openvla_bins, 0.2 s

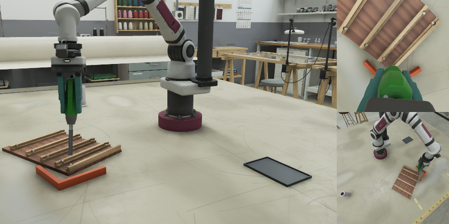R -260 -8 859, 0 99 17, 100 0 2, 29. Camera 379, 0 -97 -26

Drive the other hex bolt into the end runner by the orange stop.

130 136 127 128 128 128 0
